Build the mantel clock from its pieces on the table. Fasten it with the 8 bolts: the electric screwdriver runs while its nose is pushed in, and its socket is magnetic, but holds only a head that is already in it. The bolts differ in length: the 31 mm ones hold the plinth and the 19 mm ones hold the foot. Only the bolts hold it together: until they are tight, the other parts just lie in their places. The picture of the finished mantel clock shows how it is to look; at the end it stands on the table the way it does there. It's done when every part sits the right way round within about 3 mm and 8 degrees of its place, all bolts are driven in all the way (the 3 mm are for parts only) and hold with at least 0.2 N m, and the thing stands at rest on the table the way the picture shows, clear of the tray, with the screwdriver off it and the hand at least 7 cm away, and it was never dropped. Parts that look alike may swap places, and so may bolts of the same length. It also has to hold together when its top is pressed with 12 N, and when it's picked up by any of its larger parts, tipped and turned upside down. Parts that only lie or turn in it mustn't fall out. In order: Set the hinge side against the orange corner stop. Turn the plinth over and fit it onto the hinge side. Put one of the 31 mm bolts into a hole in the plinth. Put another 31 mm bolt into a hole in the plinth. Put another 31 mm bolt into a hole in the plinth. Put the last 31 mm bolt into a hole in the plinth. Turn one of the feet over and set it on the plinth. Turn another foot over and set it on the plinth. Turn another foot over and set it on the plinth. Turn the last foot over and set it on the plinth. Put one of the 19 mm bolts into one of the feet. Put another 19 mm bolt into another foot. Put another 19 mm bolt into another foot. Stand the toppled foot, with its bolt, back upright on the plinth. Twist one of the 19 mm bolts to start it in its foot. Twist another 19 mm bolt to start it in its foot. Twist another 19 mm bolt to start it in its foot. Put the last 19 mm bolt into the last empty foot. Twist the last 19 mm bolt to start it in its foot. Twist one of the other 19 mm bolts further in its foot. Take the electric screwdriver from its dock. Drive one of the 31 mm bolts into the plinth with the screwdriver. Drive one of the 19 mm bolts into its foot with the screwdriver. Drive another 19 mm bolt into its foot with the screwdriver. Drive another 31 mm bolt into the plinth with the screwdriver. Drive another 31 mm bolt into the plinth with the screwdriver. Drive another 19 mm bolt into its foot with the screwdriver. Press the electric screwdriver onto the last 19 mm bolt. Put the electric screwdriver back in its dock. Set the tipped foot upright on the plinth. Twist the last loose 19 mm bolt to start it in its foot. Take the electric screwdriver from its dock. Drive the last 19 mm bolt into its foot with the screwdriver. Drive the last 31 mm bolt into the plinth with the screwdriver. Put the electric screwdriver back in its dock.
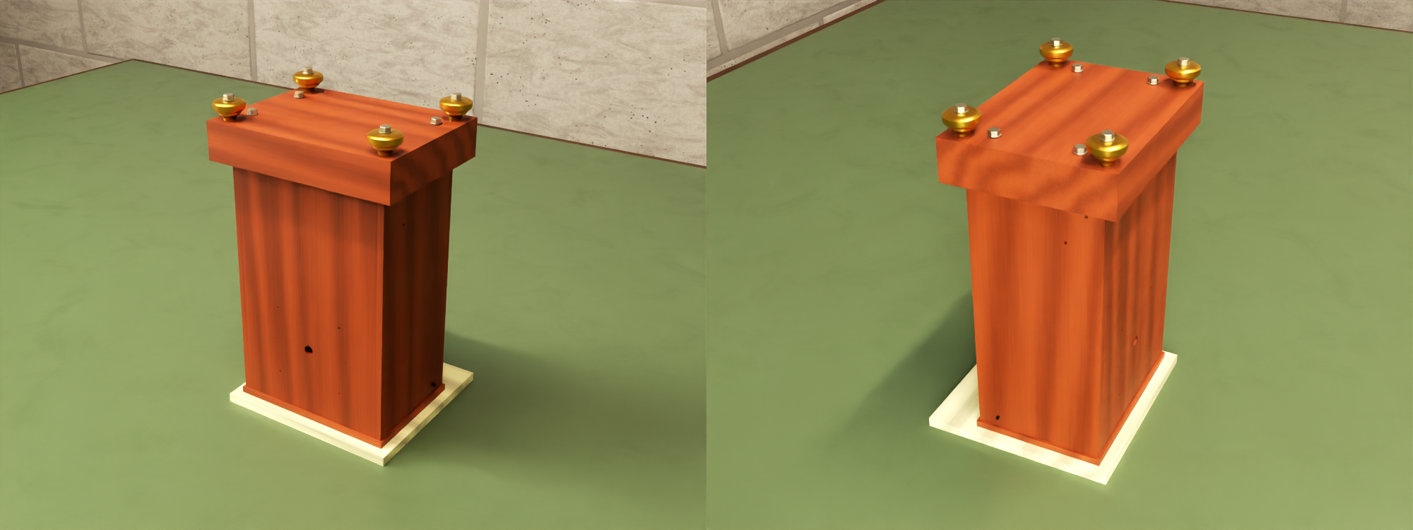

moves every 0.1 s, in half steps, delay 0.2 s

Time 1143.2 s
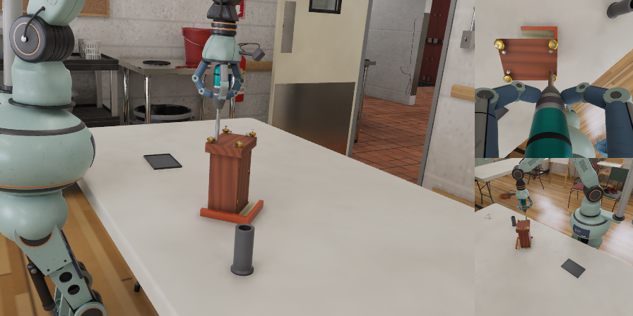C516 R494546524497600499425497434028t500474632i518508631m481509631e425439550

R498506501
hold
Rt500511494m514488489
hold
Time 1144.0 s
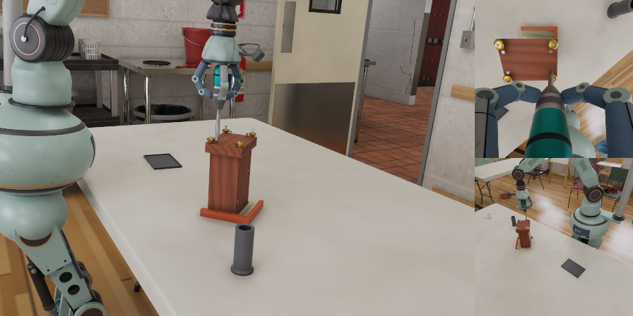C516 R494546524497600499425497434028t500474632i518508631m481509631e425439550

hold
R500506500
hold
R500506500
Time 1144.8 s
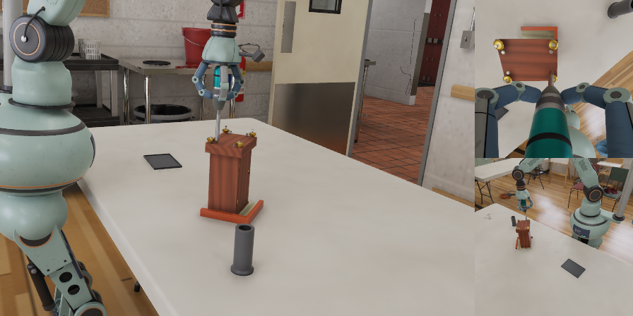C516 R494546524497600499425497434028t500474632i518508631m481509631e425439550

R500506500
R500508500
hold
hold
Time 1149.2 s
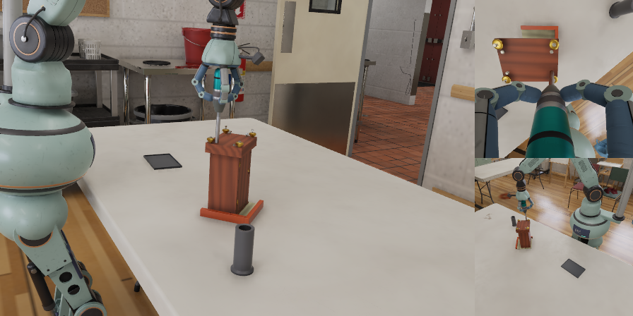C516 R494548525497600499425497434028t500474632i519507631m482509630e426440549

Ri491496495
hold
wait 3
R501502502498500501500
R502500506493500505500
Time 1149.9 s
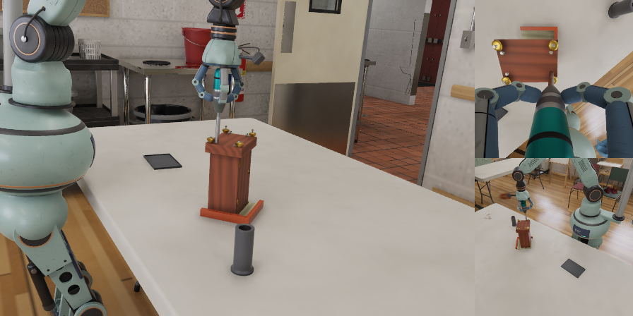C516 R494548524497600498425497434028t500474632i518508631m481509630e425440549

R507502517483500512500
R514504527472500516500
R518506531467500519500t500511494
R518508531467500519500t500512494
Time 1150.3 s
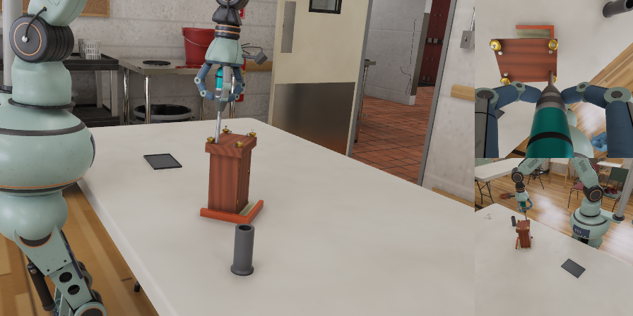C516 R495547527490599487425484436028t500474632i518507631m481509631e429441553

R517508530467500521500
R514506527470500517500
R509498516481500511500i491497495m514487489
R502488506m513488489
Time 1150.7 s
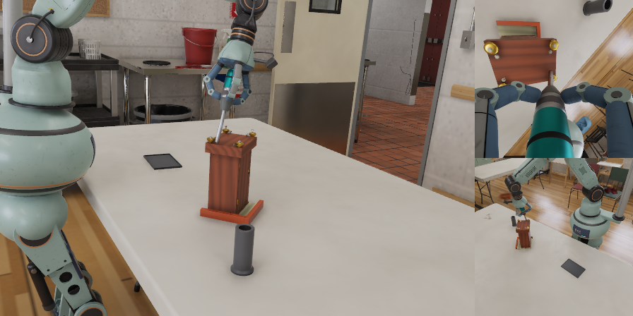C516 R499548533477591464429459442028t500474632i518508631m481508631e438448560

R497482497502500499500t500512494
R494476492508500494500t500511494m513488490
R495470493514500492500i492497496
R496466500518500490500m512489490
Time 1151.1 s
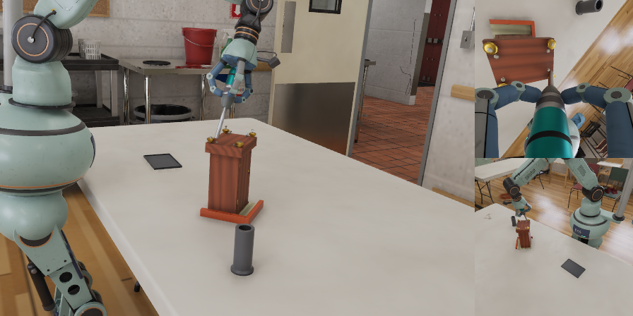C516 R499545533477590464429459442028t500474632i518508631m481508631e436447560

R499472509521500489500
R502480519523500488500
R505488526523500488500
R506492530523500488500m512489491
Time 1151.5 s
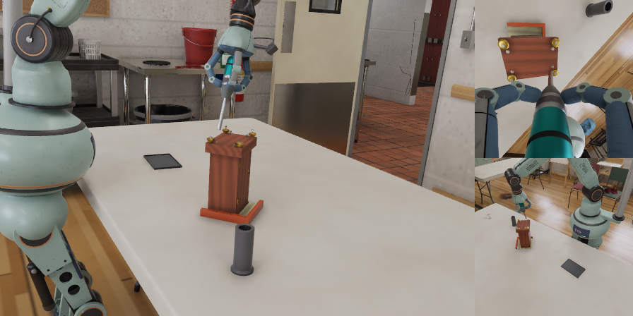C516 R499539535485596478426474437029t500474632i518508631m481508631e430442558

R507496527521500489500i493496496
R505498522518502490500
R503498518514502492500
R504498514510500493500
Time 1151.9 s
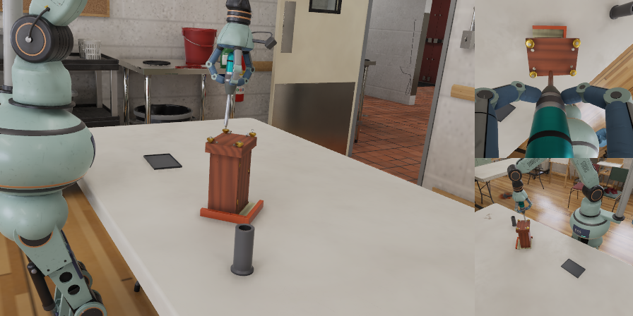C516 R500539541493600493425490435029t500474632i518508631m481508631e426440557

R501498506
R499498503504500498500
R500498500502500499500
hold
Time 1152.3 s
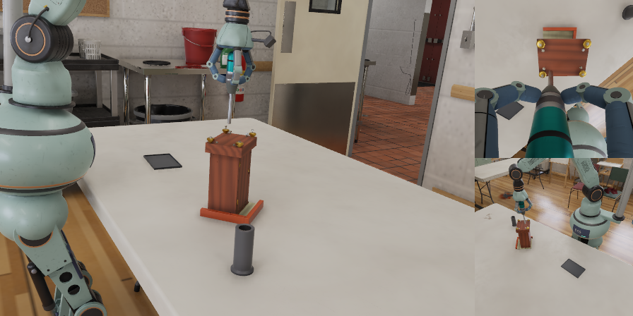C516 R501539544497600498424496435029t500474632i518508631m481508631e425439557

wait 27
Rt500511495
hold
hold
hold
Ri493496496m512490491
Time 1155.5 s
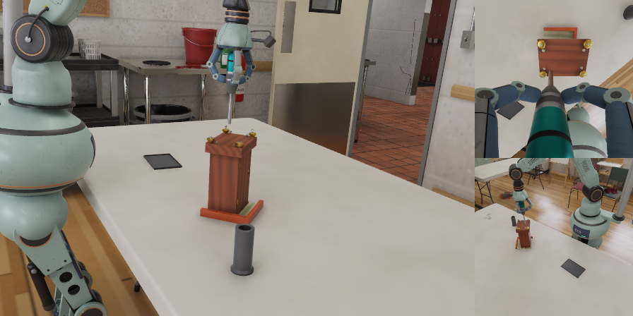C516 R501539543497600498424496435029t500474633i518508632m481508631e425439557

hold
Rt500510494
hold
hold
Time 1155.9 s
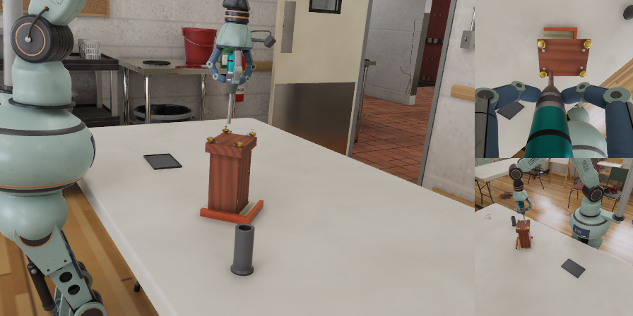C516 R501539543497600498424496435029t500474633i518508632m481508631e425439557

Rt500511494
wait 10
R499498503
R501500506
R503500512
R504500514
R504500514
R503502512
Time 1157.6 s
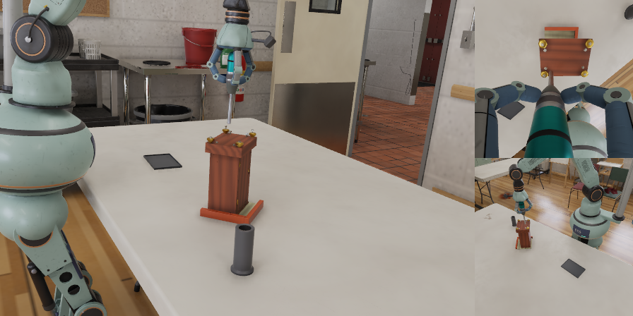C516 R501539545497600498424496435029t500474633i518508632m481508631e425439558

R501502506
R500504504
R499504503
R500506500
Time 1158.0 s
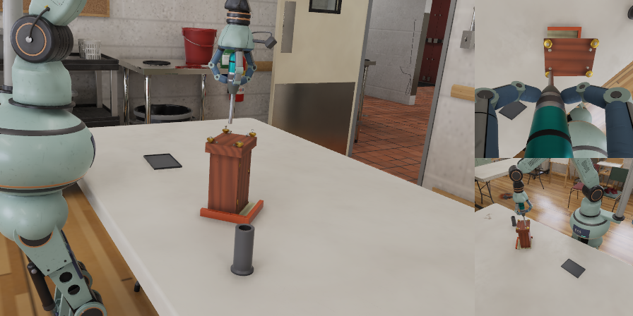C516 R502540547497600498424496435029t500474633i518508632m481508631e426439558

R500506500
R500506500
R500506500
R500506500
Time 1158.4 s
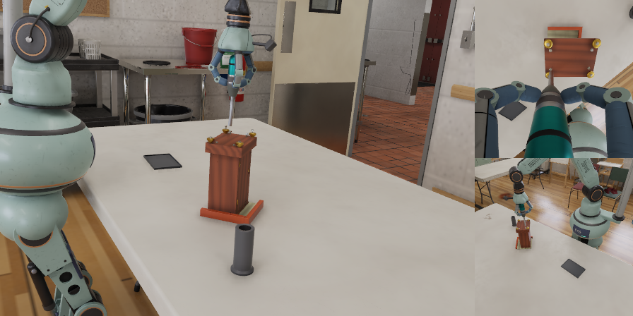C516 R502541547496600498424496435029t500474633i518508632m481508631e427440558

R500506500
R500506500
R500506500
R500508500
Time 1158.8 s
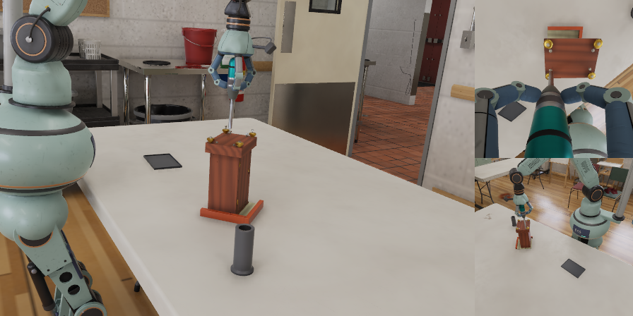C516 R502543547497600498424496435029t500474633i518508632m481508631e427440558

R498508501
R498508501
R500510500m512489491
Ri493496495m513489490
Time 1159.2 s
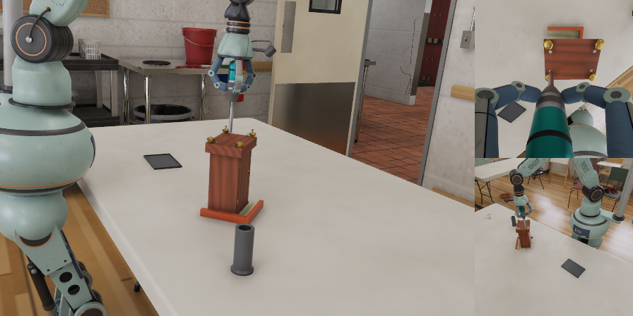C516 R502545547497600498424496435029t500474632i518508631m481508631e428441558

Rt500512494i492496495
hold
R499506498
Ri491496495m514488489
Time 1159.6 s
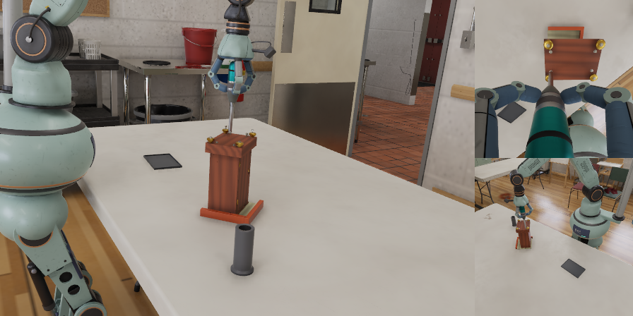C516 R502545548497600498424497435028t500474632i518507631m481508631e428441558

R497506499
R498506501m514488490
Rm513488490
R500506500i492496495
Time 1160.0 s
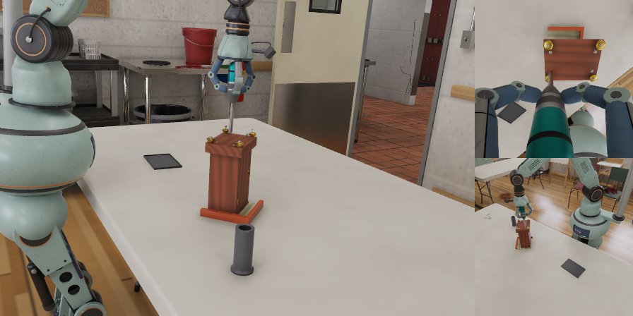C516 R502546547497600498424497435028t500474632i518508631m481508631e428441558

hold
hold
R498506501
hold
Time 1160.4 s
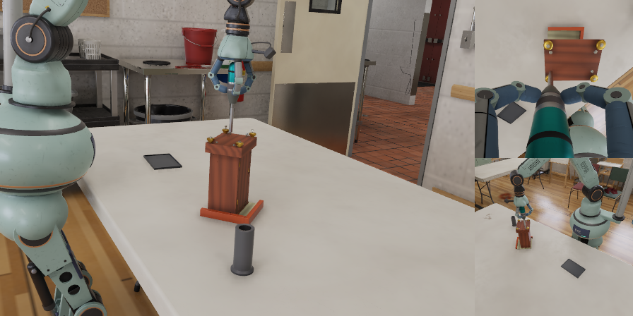C516 R502546547497600498424497435028t500474632i518508631m481508631e428441558

hold
R499508498m514488489
hold
hold
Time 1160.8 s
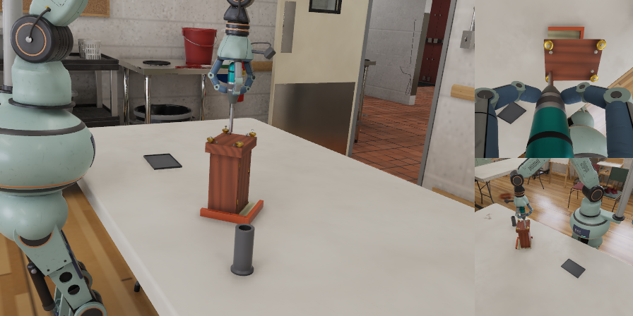C516 R502546548497600498424497435028t500474632i518508631m481508631e428441558

hold
hold
hold
R498506501
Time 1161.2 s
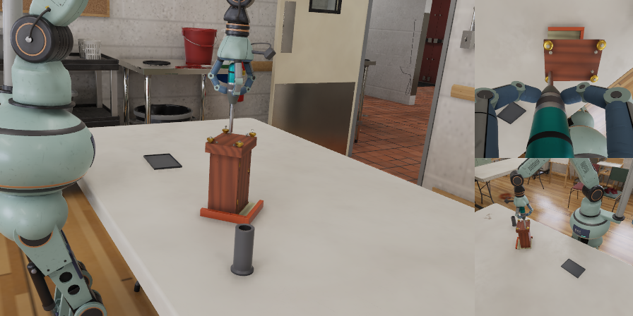C516 R502546547497600498424497435028t500474632i518508631m481508631e428441558

hold
hold
R500508500m514487489
hold
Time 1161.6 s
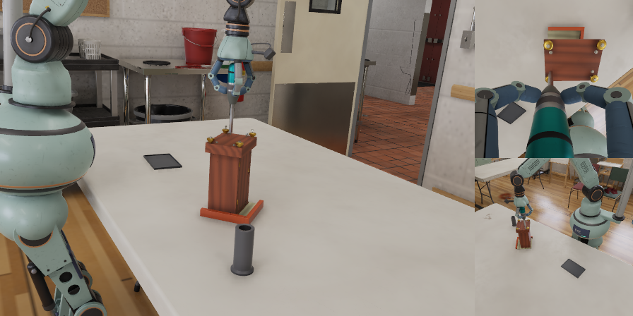C516 R502546547497600498424497435028t500474632i518508631m481508631e428441558

hold
hold
hold
hold
